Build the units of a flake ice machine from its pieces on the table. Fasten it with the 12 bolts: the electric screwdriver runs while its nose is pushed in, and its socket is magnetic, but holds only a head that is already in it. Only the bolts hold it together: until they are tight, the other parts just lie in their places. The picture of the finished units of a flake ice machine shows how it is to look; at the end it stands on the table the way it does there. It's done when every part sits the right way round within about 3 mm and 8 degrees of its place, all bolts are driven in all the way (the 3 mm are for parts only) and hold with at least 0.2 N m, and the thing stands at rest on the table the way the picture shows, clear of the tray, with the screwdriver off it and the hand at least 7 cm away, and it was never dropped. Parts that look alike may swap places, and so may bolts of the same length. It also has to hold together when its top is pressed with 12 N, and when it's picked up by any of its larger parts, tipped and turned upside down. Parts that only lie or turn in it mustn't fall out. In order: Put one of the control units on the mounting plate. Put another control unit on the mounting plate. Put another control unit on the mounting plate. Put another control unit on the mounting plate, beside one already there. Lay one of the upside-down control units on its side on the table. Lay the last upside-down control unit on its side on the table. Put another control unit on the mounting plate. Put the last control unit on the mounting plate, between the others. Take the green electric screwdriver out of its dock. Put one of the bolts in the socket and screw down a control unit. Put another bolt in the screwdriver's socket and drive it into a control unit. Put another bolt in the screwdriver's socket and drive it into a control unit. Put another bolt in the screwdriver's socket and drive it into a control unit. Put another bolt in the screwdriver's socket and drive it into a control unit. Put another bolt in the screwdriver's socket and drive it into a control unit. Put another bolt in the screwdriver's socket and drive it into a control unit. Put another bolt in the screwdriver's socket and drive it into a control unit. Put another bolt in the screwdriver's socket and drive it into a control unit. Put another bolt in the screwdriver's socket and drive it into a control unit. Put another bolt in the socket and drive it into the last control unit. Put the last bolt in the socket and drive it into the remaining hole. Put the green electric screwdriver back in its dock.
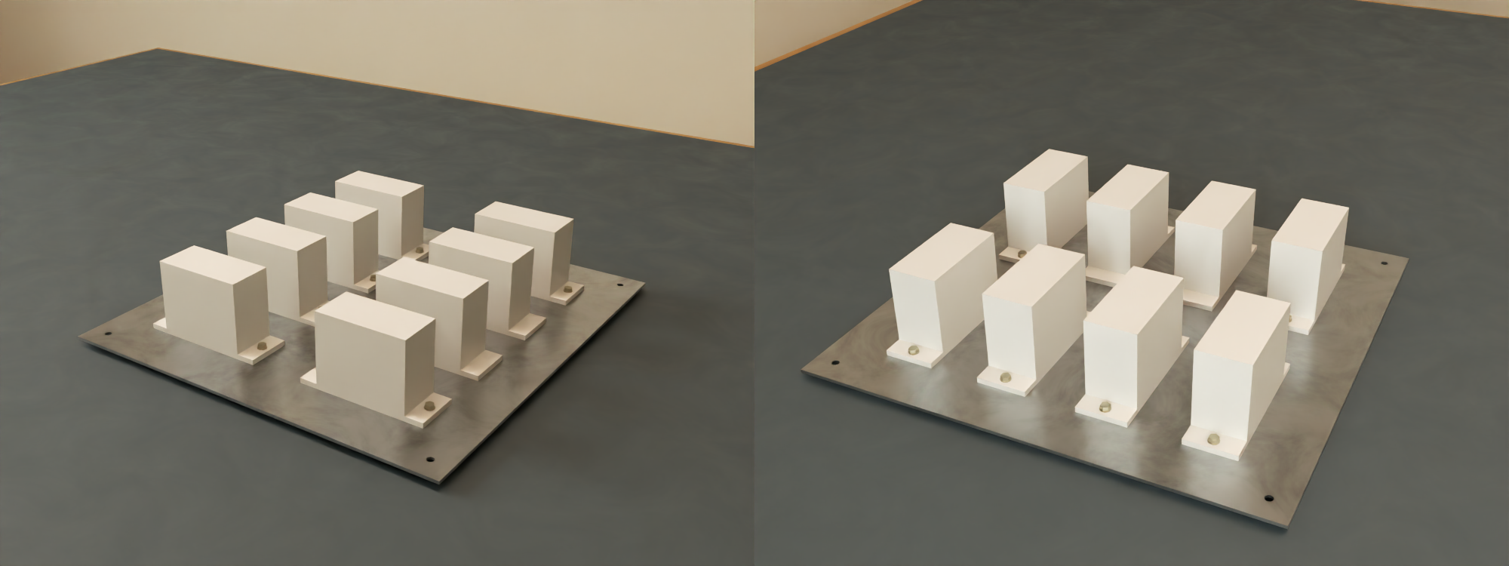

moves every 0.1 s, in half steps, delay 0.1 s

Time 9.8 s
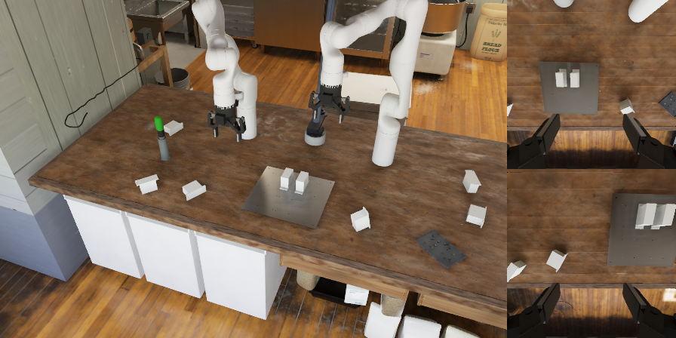C539 R468730581500600501593500464085e454634657 L564711582501600500593499464085e632624619

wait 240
L501502498
L506512489500496500500
L509526480501488498500
L511536470501472494500
L515538467502456492500
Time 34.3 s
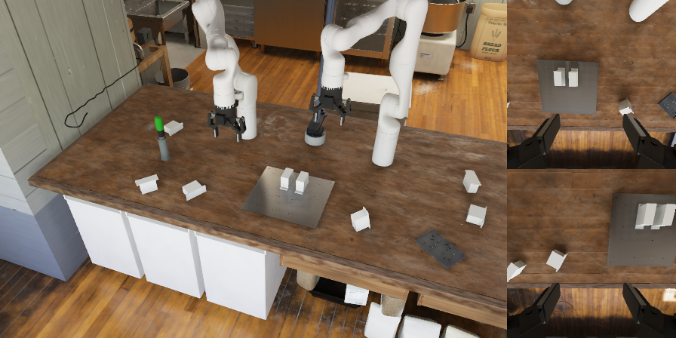C539 R468730581500600501593500464085e454634657 L565715579502600500595498470085e630624617

L514534469500450491500
L513530475500448491500
L509524482499448493500
L509520482498446492500
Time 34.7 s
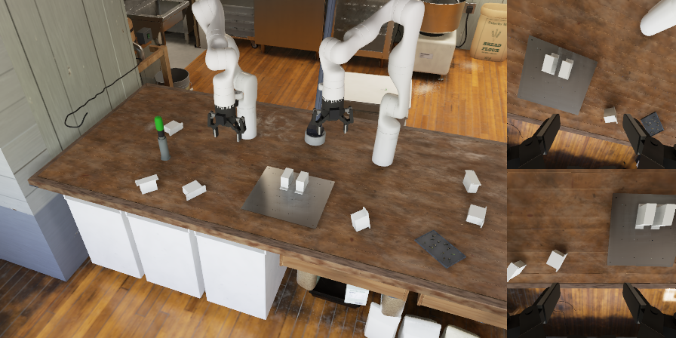C539 R468730581500600501593500464085e454634657 L567722573508600503600492506085e626626612

L508518484497448489500
L508518484497448489500
L508516486497448489500
L508516486497448489500
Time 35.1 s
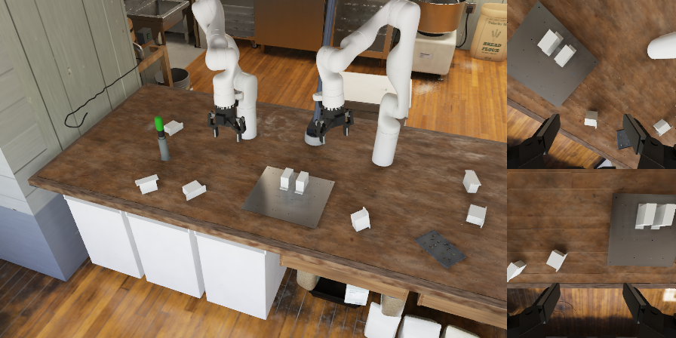C539 R468730581500600501593500464085e454634657 L569726570514599505589486543085e621627608

L508518486495448488500
L508518484492448489473
L508518484492448489500
L508516484492448489500
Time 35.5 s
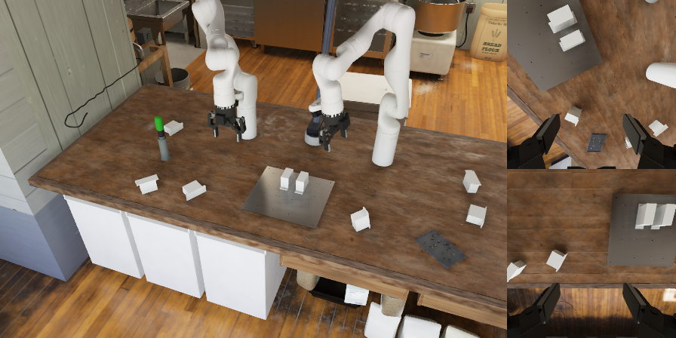C539 R468730581500600501593500464085e454634657 L570729567519598507565482574085e616629605

L507518488491448486500
L508518486490446485500
L508518486490446485500
L508516484489448487500
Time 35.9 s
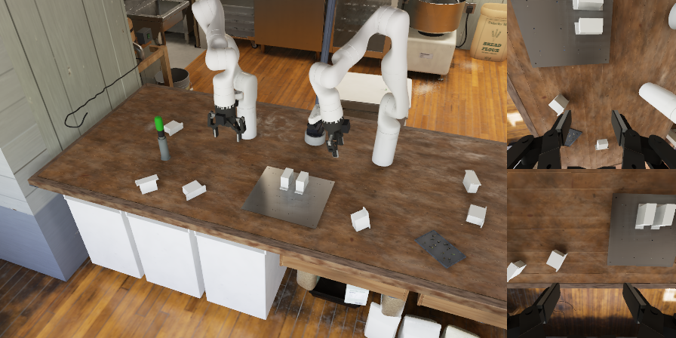C539 R468730581500600501593501464085e454634657 L572733564526596510530483594058e610631601

L508518486487448486500
L508520484485448485500
L507520483485448485500
L506518485485446485500
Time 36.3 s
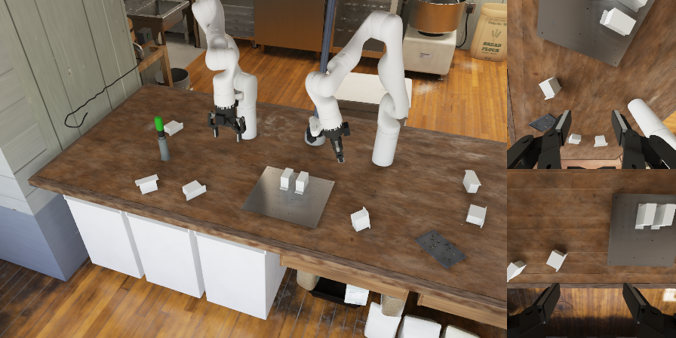C539 R468730581500600501593500464085e454634657 L573737560531594511491491599058e604634599

L506520485483446484500
L508520484483448484500
L508520484482448483500e458520494
L508518484480446482500
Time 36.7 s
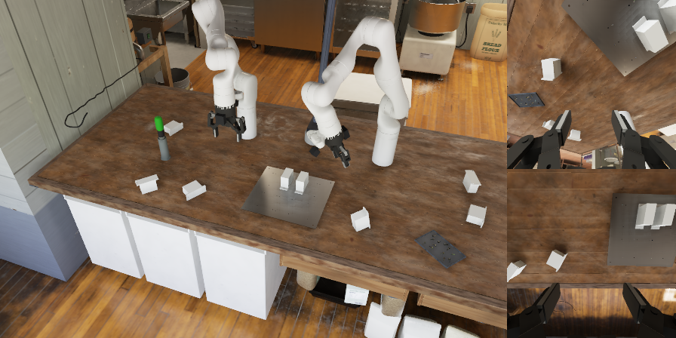C539 R468730581500600501593501464085e454634657 L575741556536592514453505588058e597638597

L506518485480448482500
L509518482480448482500
L508518484478448482500
L510520485476448481500
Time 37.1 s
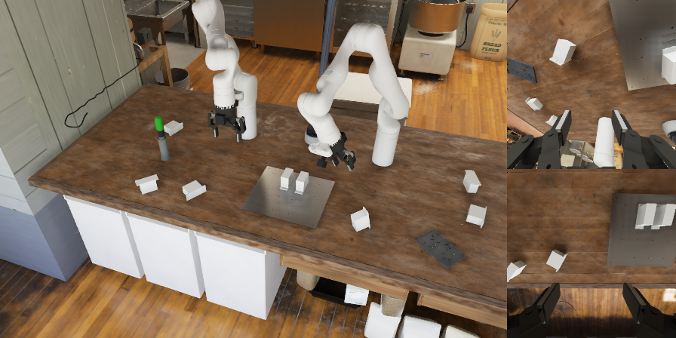C539 R468730581500600501593501464085e454634657 L577745553542589516425524562058e589643595

L508520484476448481500
L510520481475448480500
L508520484475450480500
L508522486473450479500
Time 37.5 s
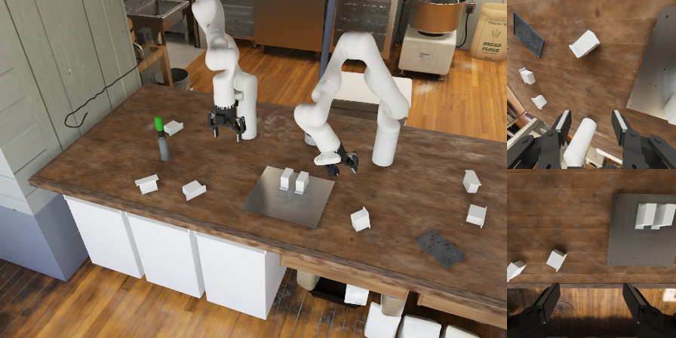C539 R468730581500600501593501464085e454634657 L579749549548586518414544525058e581649593

L509520482470450480500
L508522481470450480500
L508520481470450480500
L508522484471450478500
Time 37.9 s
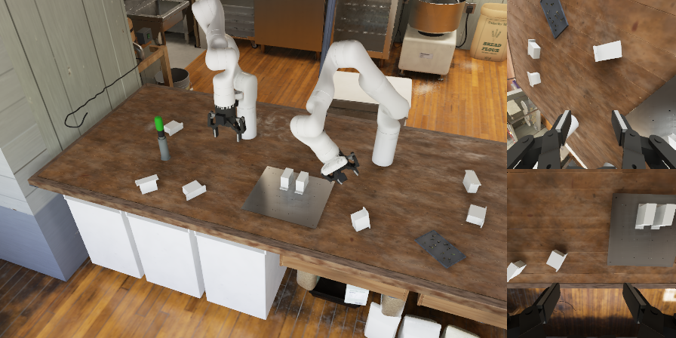C539 R468730581500600501593501464085e454634657 L580753545554582519420557482058e573657592

L507520483469452477500
L507520483467454478500
L509518482465454477500
L509520482465454477500
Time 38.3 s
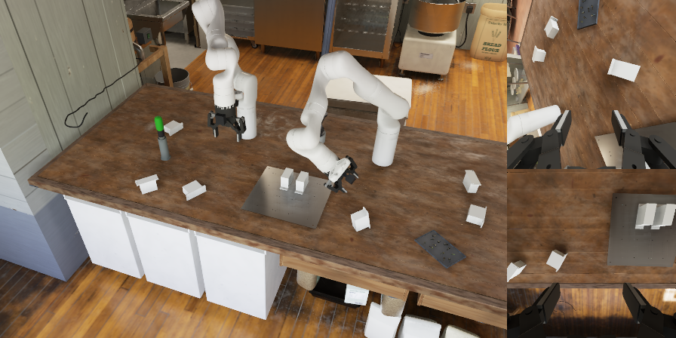C539 R468730581500600501593501464085e454634657 L582757542560577520442559444058e565666590

L509522482465454477500
L508520484465454477500
L510520481465456477500
L509520482463458476500e466560491
